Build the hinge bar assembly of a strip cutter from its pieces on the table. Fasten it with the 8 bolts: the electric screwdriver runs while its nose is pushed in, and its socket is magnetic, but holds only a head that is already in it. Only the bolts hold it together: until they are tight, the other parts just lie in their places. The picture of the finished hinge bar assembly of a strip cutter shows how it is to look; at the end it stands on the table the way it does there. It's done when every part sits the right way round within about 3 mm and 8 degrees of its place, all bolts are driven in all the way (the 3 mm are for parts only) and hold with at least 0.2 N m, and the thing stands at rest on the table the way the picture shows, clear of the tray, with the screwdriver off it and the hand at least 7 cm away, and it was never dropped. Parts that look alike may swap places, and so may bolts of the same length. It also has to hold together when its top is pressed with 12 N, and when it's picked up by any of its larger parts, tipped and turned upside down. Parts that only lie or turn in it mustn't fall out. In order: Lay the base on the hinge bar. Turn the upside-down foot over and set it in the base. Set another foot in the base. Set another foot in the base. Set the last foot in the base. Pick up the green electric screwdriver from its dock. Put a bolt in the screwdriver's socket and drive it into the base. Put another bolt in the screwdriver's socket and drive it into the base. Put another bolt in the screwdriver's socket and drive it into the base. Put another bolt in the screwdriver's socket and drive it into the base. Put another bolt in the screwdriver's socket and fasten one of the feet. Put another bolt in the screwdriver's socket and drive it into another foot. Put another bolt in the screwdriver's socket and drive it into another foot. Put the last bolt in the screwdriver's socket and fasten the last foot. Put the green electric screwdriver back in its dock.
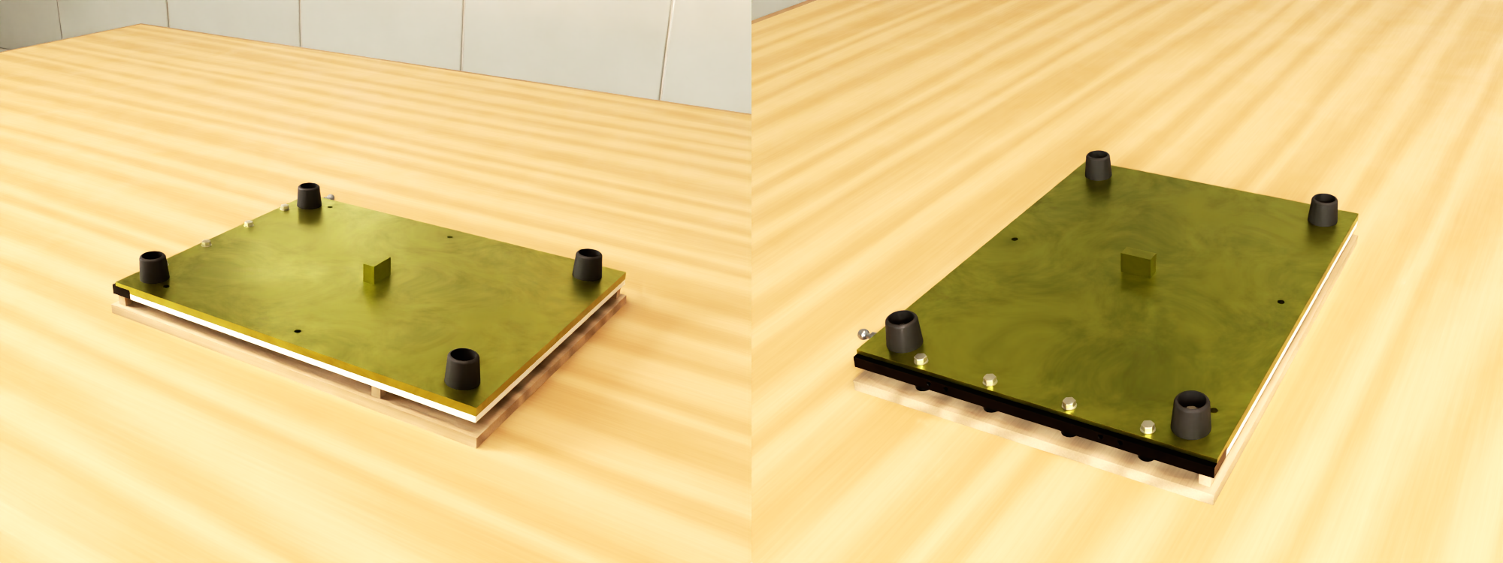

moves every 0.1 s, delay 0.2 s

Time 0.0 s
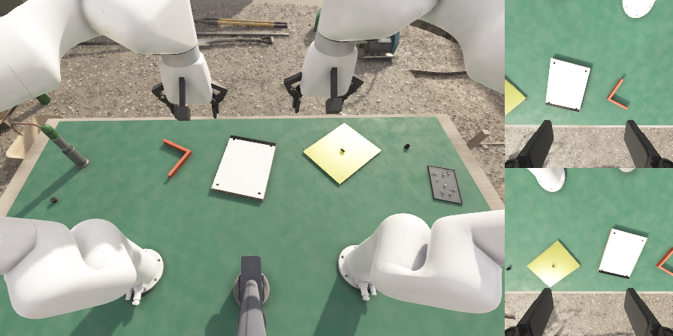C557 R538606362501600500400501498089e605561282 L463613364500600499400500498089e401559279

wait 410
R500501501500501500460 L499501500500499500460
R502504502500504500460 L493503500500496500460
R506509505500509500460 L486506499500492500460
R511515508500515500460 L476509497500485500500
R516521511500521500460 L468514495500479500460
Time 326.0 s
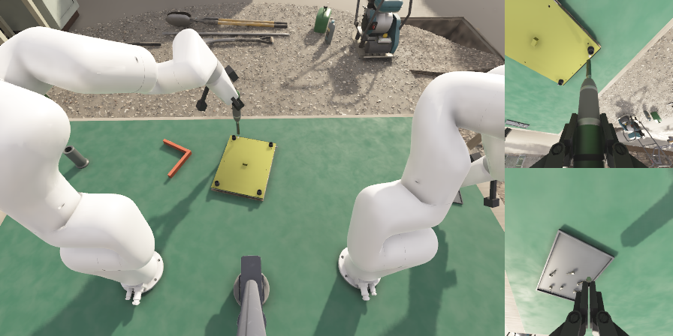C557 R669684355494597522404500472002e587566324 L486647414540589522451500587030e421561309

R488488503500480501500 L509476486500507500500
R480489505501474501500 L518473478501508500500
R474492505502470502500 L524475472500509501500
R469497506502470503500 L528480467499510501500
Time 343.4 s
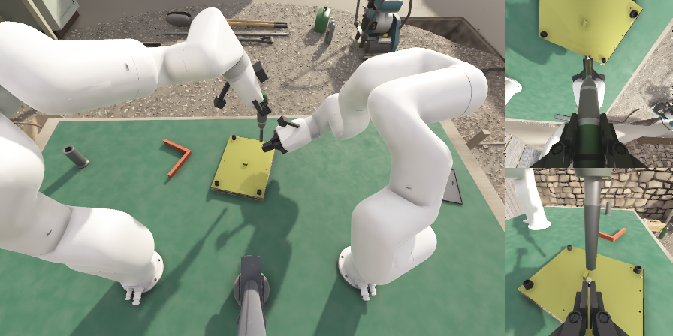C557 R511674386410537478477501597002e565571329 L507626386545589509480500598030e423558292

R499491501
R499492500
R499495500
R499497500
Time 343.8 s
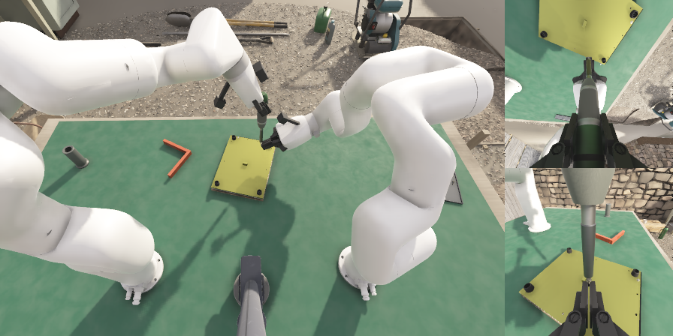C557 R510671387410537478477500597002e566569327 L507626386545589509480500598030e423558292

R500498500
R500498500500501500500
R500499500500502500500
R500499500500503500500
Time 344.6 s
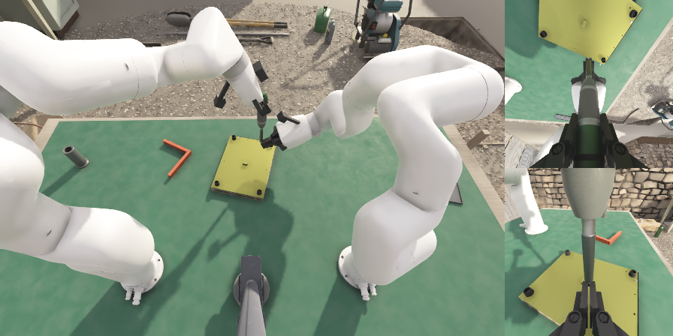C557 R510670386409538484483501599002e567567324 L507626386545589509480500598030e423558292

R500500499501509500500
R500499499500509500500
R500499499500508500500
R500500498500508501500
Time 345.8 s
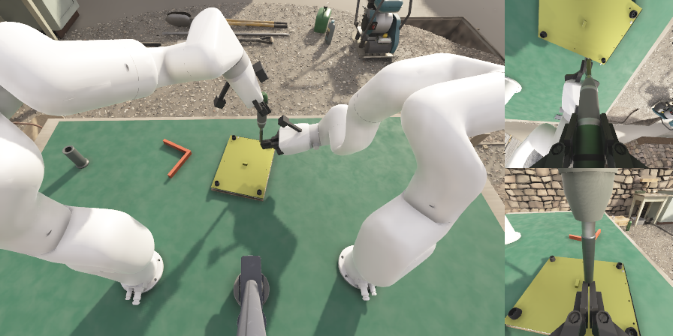C557 R510670385408537508508501600002e570563316 L507626386545589510480500598030e423558292

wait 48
R500500500500500500514
R500500500500500500504
hold
hold
R501501500
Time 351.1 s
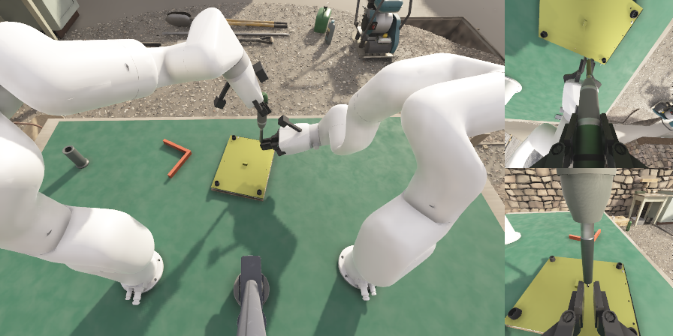C557 R510670386408537508508500600015e570563316 L507626386545589509480500598030e423558292

R504501500
R508501499499501500500
R515501498496502499500
R522500498491505498500
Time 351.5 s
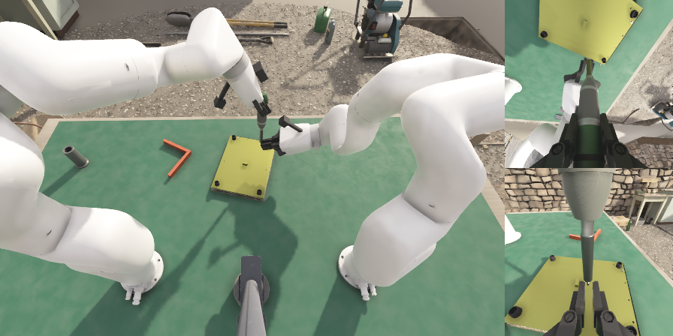C557 R512670385408537508509501600010e571563316 L507626386545589509480500598030e423558292

R528497499486508498500
R532496498480511497503
R535495499476514496503
R535497498475516496503
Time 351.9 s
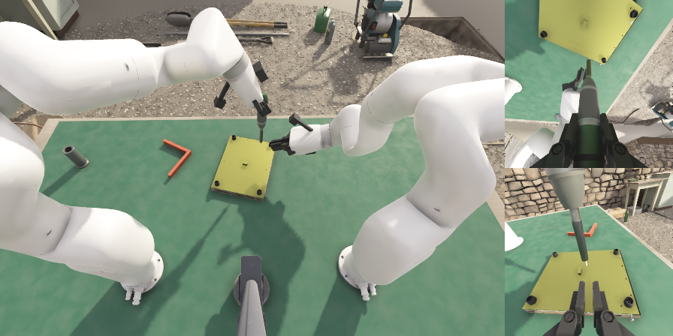C557 R523669385410542510521521596010e575561311 L507626386545589509480500598030e423558292

R537499497474518496497
R537501496475518496500 L501500501
R538502497475519497500 L503503505
R537504498475519497500 L505508510500499500500
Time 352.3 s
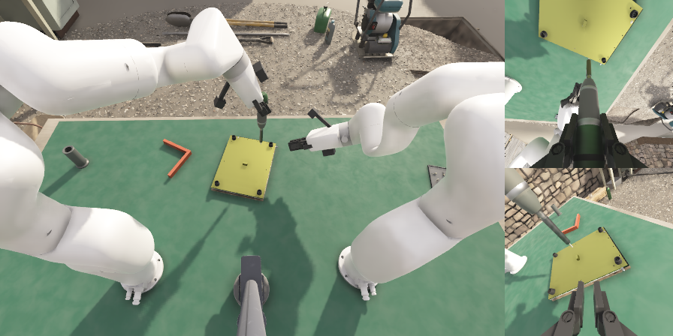C557 R539668383416552515546552572008e581558302 L508626386545589509480500598030e423558292

R539503499476520497500 L508513517500498500500
R538503498477521498500 L511517524500498500500
R537504499477522498500 L512521531500498500500
R536503499478522498500 L511524531500497500500
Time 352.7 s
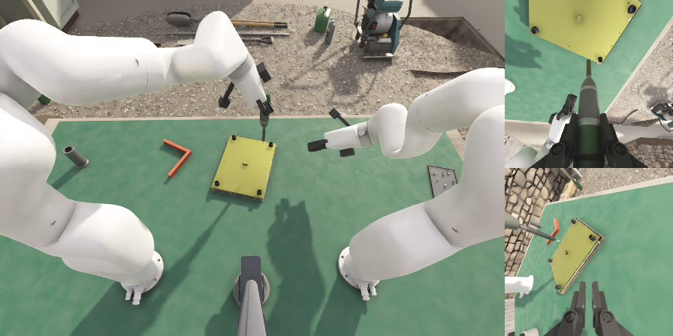C557 R556670382424561519564569533008e585558297 L511632394544589510478500598030e424559302

R539501499479523498500 L509525527501497500500
R540501498479524499500 L508521519
R540503497480524499500 L505517511
R541504497481525499500 L502514505500499500500
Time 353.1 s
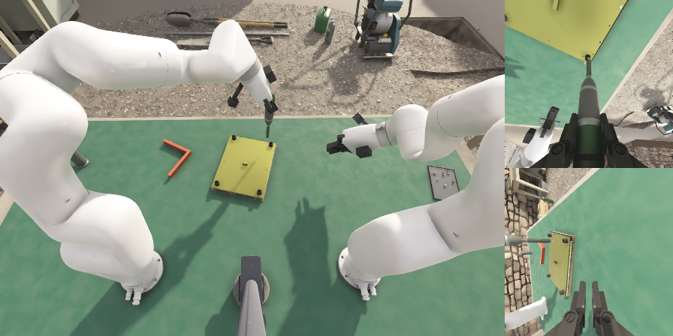C557 R573671382432570523569571486008e587557293 L515642405544589512475499597030e426564316

R540505498481526500500 L501510501
R537505498482526500500 L499505501
R536503498483526500500
R537502499484528500500 L499500500
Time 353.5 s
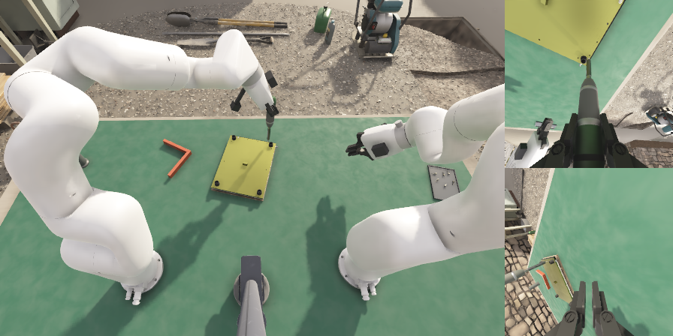C557 R590673380442577527555561442008e588557292 L516647407544589512474500597030e427566319

R537501499485528501500
R539502498485528501500
R540502497486528501500
R539504496487529501500
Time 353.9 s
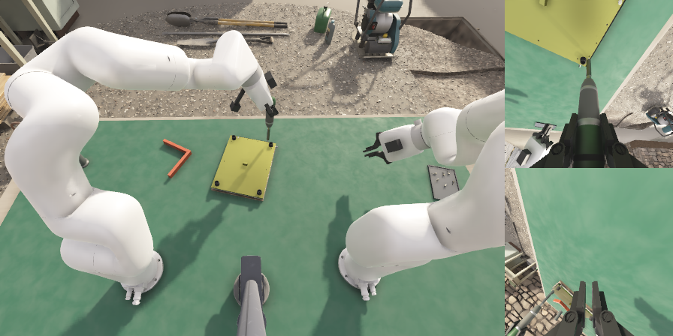C557 R606673380453583530523544413008e588557293 L515648407544589512474500597030e427566319

R539502498489529501500
R538503498489530502500
R538504498490530502500
R538504498491530502500
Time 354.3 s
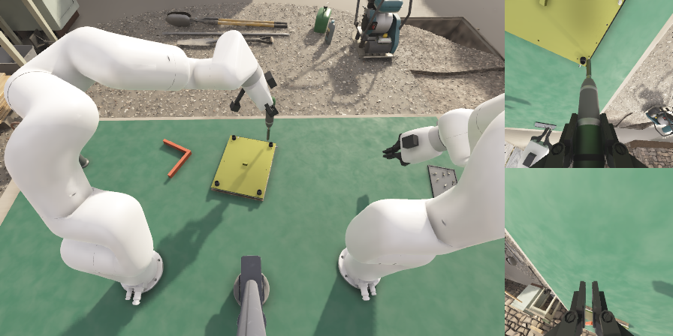C557 R623675378465588533480527406008e589558296 L515647407543589512474500597030e427565319

R538503497492530502500
R539502497493530502500
R540502497494531502500
R539502498495531502500
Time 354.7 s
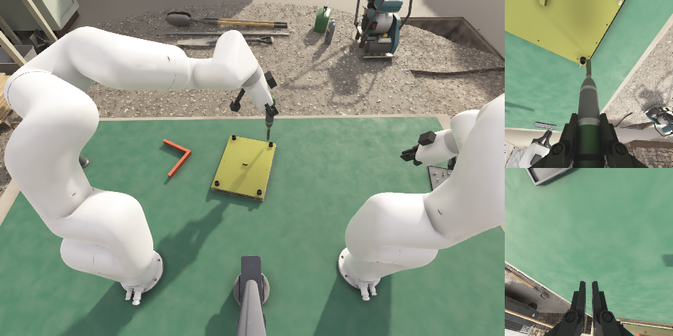C557 R640676377477591535440515422008e590559301 L515647407543589512474499597030e427565319

R540503497496532503500
R539503496497531503500e502505521
R538502497498531503500
R539502499498531503500
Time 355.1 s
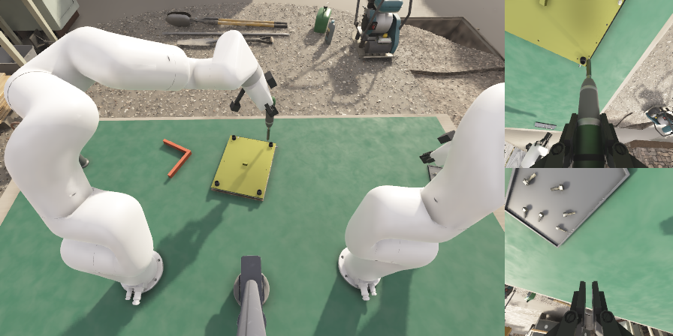C557 R657677376490593536410507458008e591561309 L515647407543589512474499597030e427565318

R538502499499530503500
R534504500500528502500
R527509499501522501500
R519515499501516501500
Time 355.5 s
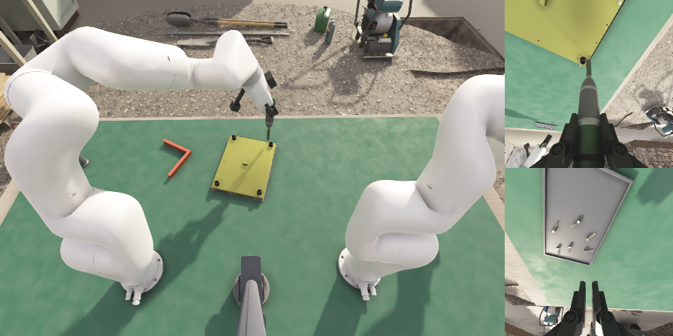C557 R674678376503593537400502502008e593564319 L515647407543589512474499597030e427565318

R512518499501510501500
R506517500500505500500
R502512499
R500507500
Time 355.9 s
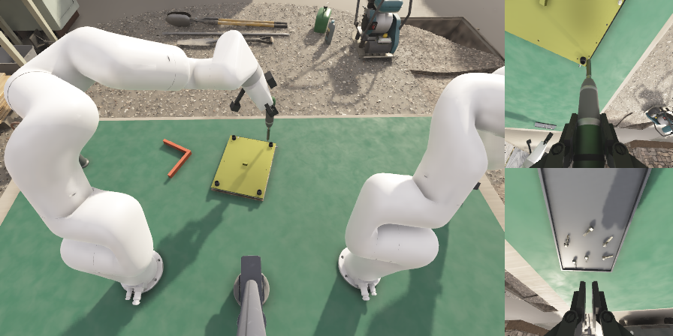C557 R680685375507593537402500518008e596569326 L515647407543589512474499597030e427565318

hold
R499501501
hold
hold
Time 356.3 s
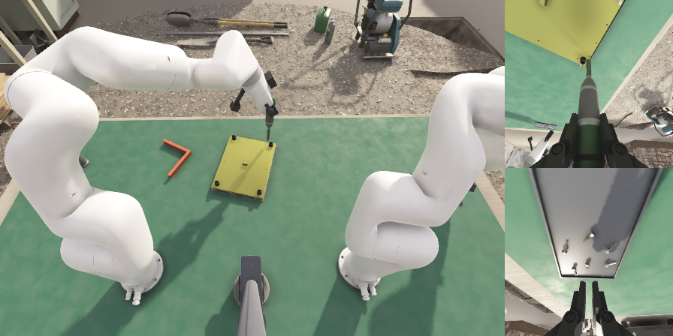C557 R680687375508593537402501519008e597570327 L515647407544589512474500597030e427565319

hold
hold
hold
hold
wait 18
